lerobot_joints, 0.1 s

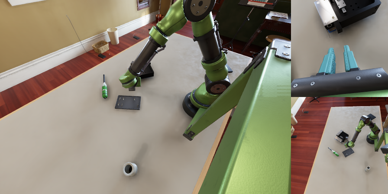R joints -26 32 18 114 -80 69 -63, 374 148 64, 41 -48 -77, -75 -66 2, 24. Camera 28 444 537, 38 -45 -81, -76 -65 0
{"j1.pos": -26.4, "j2.pos": 31.5, "j3.pos": 17.9, "j4.pos": 114.4, "j5.pos": -80.4, "j6.pos": 68.6, "j7.pos": -63.1, "grip.pos": 26}

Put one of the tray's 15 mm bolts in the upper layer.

{"j1.pos": -36.6, "j2.pos": 36.1, "j3.pos": 15.3, "j4.pos": 113.1, "j5.pos": -86.7, "j6.pos": 79.4, "j7.pos": -56.7, "grip.pos": 26}
